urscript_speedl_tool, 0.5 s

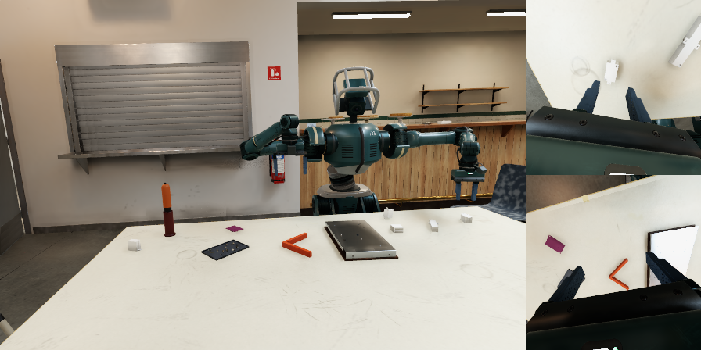R 108 219 1260, 0 100 0, 100 0 7, 110. L 861 360 1273, 0 100 0, -97 0 24, 47. Base. Camera 467, -1 18 98, 100 4 0

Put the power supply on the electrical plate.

speedl(in_tool([0.000, 0.000, 0.000, 0.00, 0.00, 0.00]), a=5) # right
rq_move(0) # right
speedl(in_tool([0.013, -0.016, 0.116, 0.00, 0.00, -0.05]), a=5) # left
rq_move(146) # left
set_base([0.000, 0.000, 0.000])
